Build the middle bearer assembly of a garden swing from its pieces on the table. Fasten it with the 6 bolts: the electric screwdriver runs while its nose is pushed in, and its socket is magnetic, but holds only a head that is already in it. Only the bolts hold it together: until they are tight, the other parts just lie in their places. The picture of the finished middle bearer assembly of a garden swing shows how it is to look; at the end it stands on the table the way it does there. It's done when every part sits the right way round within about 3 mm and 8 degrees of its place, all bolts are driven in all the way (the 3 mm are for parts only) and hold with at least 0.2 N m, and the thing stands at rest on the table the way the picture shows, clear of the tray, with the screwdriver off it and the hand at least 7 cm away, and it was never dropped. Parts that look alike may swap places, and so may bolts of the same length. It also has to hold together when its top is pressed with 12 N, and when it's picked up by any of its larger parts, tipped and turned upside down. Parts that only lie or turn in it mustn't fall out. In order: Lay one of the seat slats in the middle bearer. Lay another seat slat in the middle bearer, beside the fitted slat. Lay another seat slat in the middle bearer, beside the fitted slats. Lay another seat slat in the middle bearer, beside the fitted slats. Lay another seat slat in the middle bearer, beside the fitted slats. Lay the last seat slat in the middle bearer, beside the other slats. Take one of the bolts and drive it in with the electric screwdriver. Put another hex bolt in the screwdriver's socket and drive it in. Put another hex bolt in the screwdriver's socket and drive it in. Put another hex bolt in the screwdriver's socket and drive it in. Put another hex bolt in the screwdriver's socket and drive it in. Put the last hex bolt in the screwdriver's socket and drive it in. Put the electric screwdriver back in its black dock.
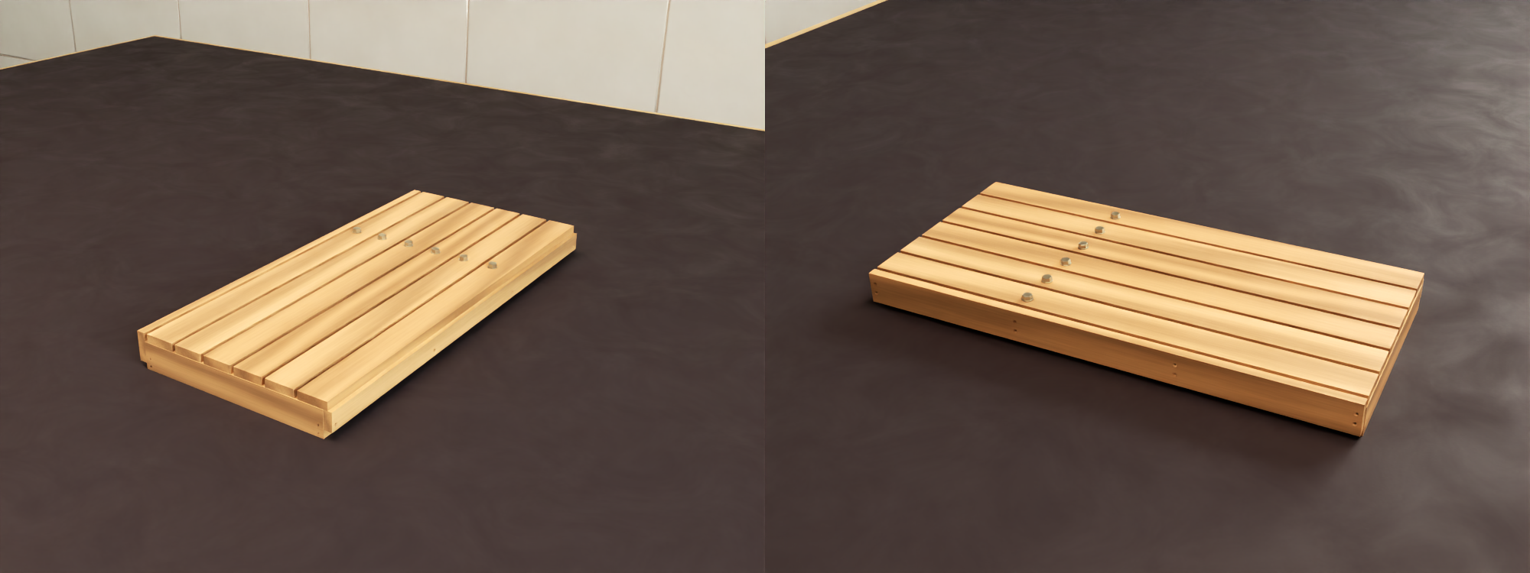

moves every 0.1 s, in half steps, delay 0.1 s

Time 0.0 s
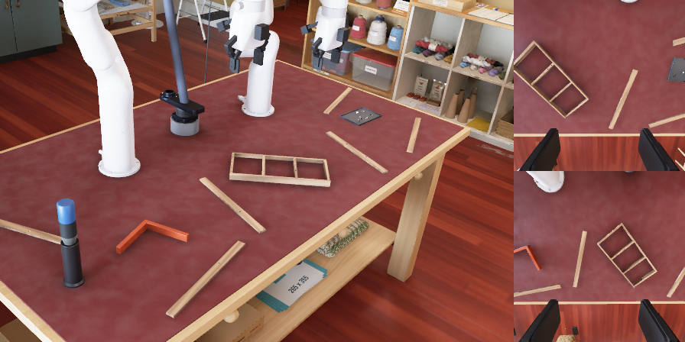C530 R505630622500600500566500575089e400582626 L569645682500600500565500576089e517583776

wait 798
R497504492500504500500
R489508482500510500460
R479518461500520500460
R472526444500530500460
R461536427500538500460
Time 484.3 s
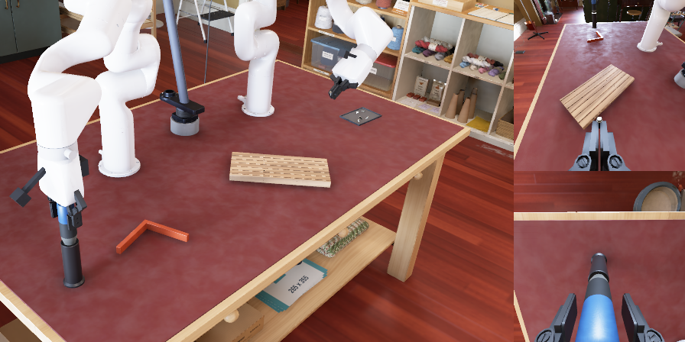C530 R413678503501600500425500566055e426588605 L577667679443559444430500571002e528581757

R500500500500500500460
R500498498500500500460
R500498500500500500460
R498500500
hold
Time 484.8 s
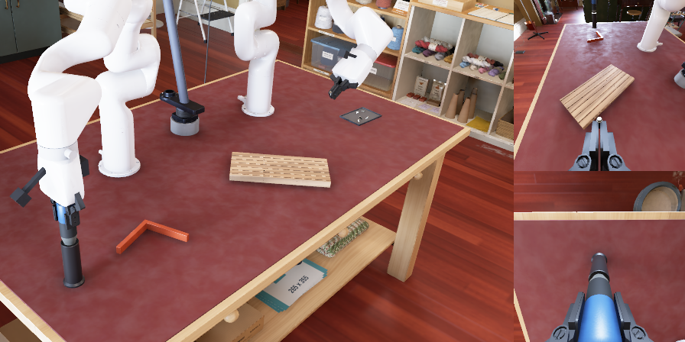C530 R414678503501600500425501566035e427588605 L577667679443559444430500571002e528581757

hold
hold
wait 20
R498496500
R500484498
R500464498
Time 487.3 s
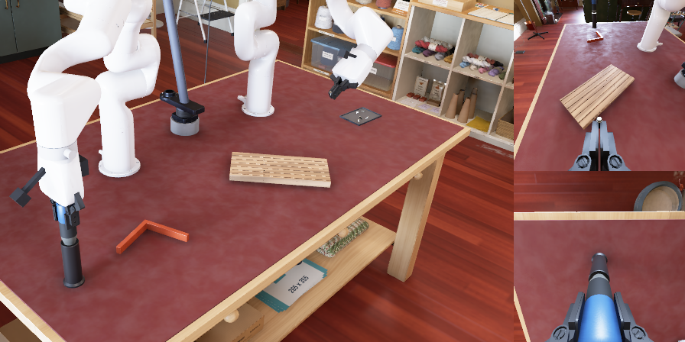C530 R413677503501600500425501566035e426588605 L577667679443559444430500571002e528581757

R502434498
R506408499
R506392497
R510386498
R523392506500498498500
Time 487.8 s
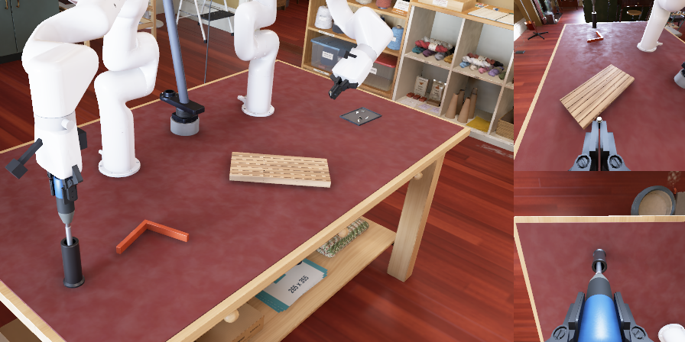C530 R414658502500600500425500566035e424586608 L577667679443559444430500571002e529581757

R543408517501496496500
R574434532501492494500
R596460541503490491500
R607476547503490491500
R601484546503492491500
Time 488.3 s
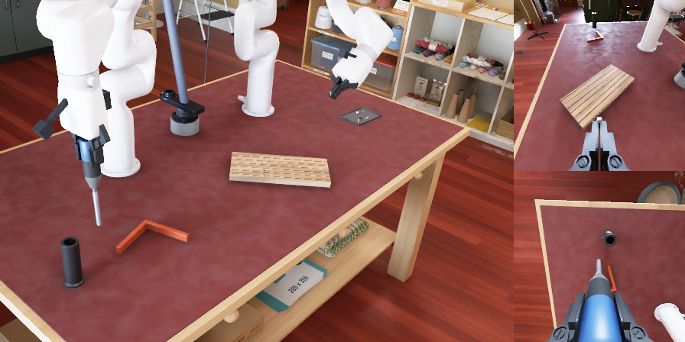C530 R430641509505600501422504562035e420584614 L577667679442559444430500572002e529581757

R602480550502490489500
R604482553504490489500
R609484557502490489500
R603490558502490489500
R601488560502490489500
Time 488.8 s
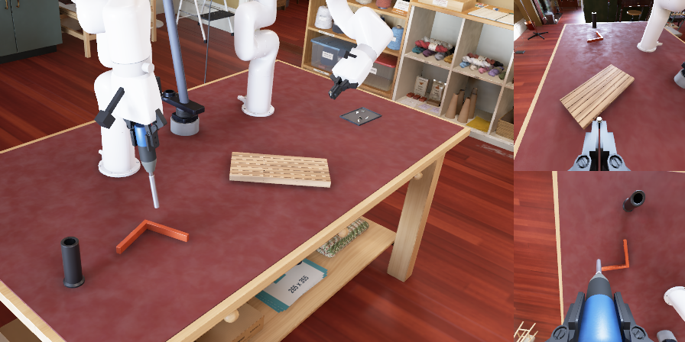C530 R456638523513599504417509556035e416582621 L577667679442559444430500571002e529581757

R598486563504490489500
R594486563504490489500
R590490564504490489500
R593488572504488487500
R588488574504488489500
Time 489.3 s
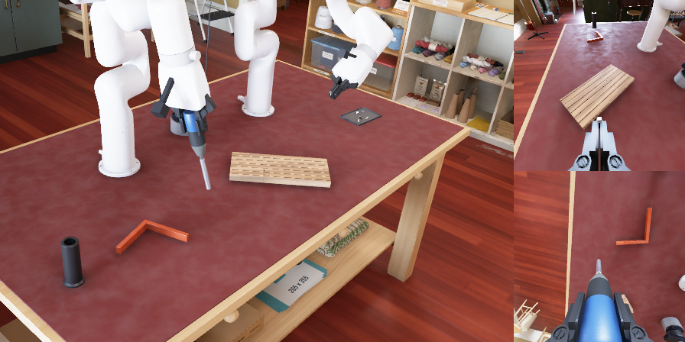C530 R480635539522597509414515548035e414581626 L577667679443559444430500571002e529581757

R582484577504490489500
R583484583504490489500
R581482584504490489500
R579480582504490489500
R575484585507490491500
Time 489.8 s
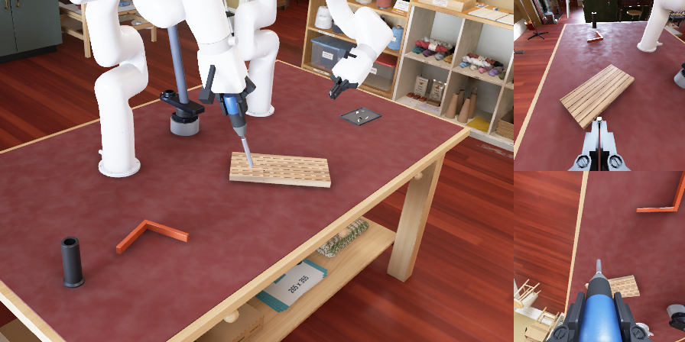C530 R502631560530594515411521541035e411581629 L577667679443559444430500571002e529581757

R569484584506490489500
R567488586504490489500
R568490588504490489500
R566490592507488491500
R560484589507490491500
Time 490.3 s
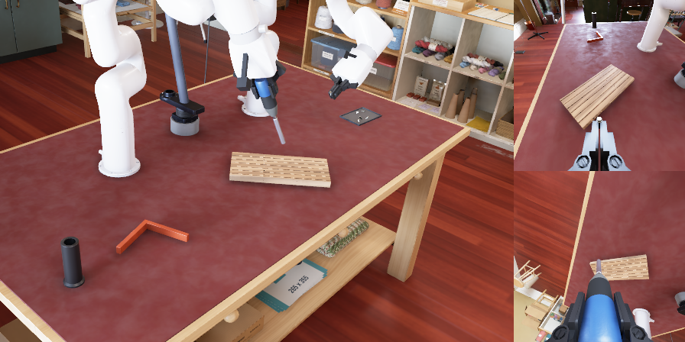C530 R519629583535591522410527534035e411581631 L577667679443559444430500571002e529581757

R558482594507490491500
R557482600507490491500
R551482601507490491500
R550480607506490489500e498500498
R546484614507490491500
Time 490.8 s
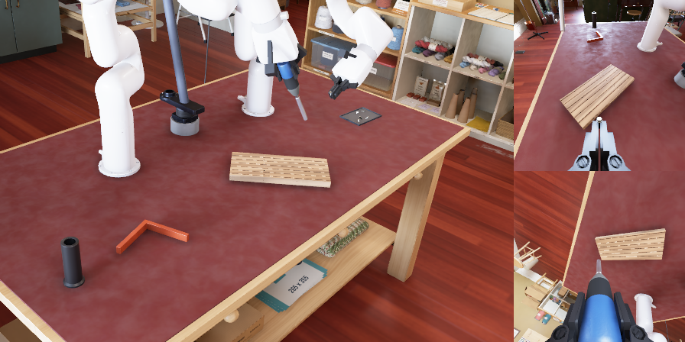C530 R534625608540587531409532527035e412581632 L577667679443559444430500571002e528581757

R539486609507492491500
R536486607507492491500
R536486607507490491500
R538488607507490491500
R535496600507492493500
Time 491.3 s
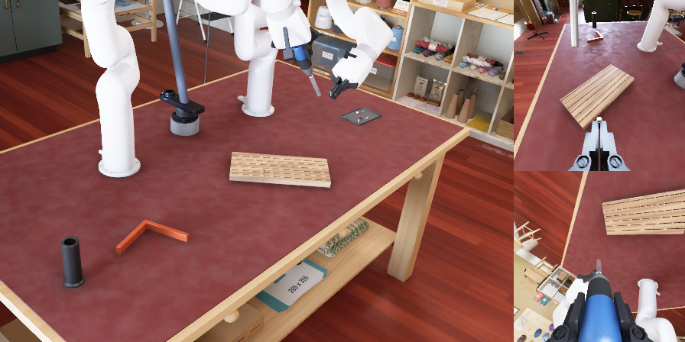C530 R544621636543582539410537521035e413581632 L577667679443559444430500571002e528581757

R534504581505494495500
R531510562503496495500
R524516536
R515516520502498498500
R507512507
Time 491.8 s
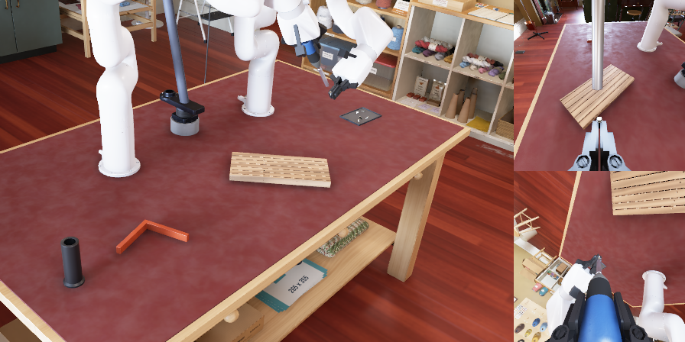C530 R551623653544579543410540519035e418581634 L577667679443559444430500571002e528581757

hold
hold
hold
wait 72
R502502502
R505512507
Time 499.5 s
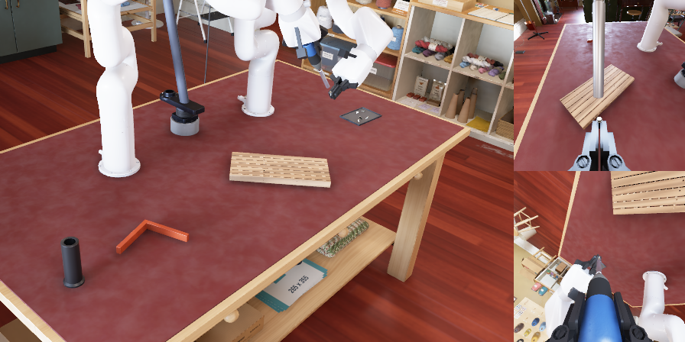C530 R552625654544579543410540518035e419581634 L577667679443559444430500571002e528581757

R508522513
R509522515
R510516511
R509514507
R507512507 L500498500
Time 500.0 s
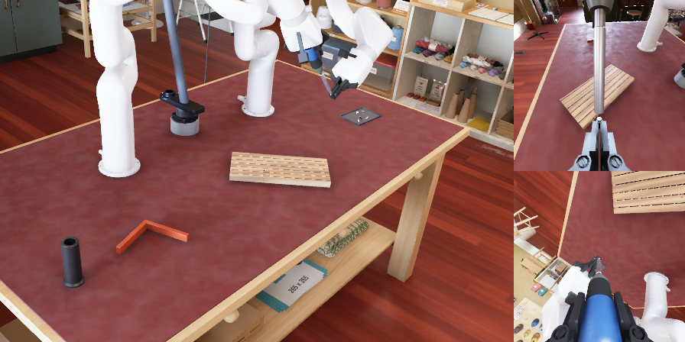C530 R554629656544579543410540519035e421581634 L577667679443559444430500571002e528581757

R505502503
R504500501
R504500501
R506500501495494495500
R504500501483472483500
